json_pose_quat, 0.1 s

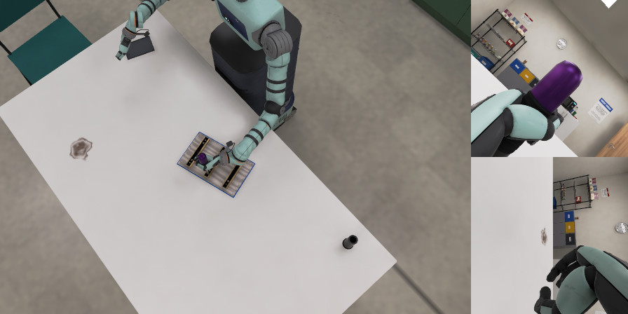R 559 -328 152, 45 -38 -81, 77 63 13, 3, tips 14 28 90, 15 51 92, 6 36 62. L 617 329 181, 46 -88 11, -88 -47 -8, 0, tips 30 -53 87, 16 -28 65, 4 -26 63. Base. Camera 829 980 1909, -19 -29 -94, -76 64 -5
{"right": {"position": [0.559, -0.328, 0.152], "rotation": [0.298, 0.427, 0.851, -0.071], "gripper": 0.003, "thumb": [0.014, 0.028, 0.090], "index": [0.015, 0.051, 0.092], "middle": [0.006, 0.036, 0.062]}, "left": {"position": [0.617, 0.329, 0.181], "rotation": [0.360, 0.556, -0.369, 0.652], "gripper": 0.000, "thumb": [0.030, -0.053, 0.087], "index": [0.016, -0.028, 0.065], "middle": [0.004, -0.026, 0.063]}, "base": [0.000, 0.000, 0.000]}

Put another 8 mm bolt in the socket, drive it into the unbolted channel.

{"right": {"position": [0.560, -0.328, 0.152], "rotation": [0.298, 0.427, 0.851, -0.072], "index": [0.015, 0.051, 0.091]}, "left": {"position": [0.618, 0.329, 0.177], "rotation": [0.364, 0.552, -0.365, 0.656], "thumb": [0.028, -0.064, 0.080], "index": [0.017, -0.036, 0.041], "middle": [0.004, -0.040, 0.047]}}
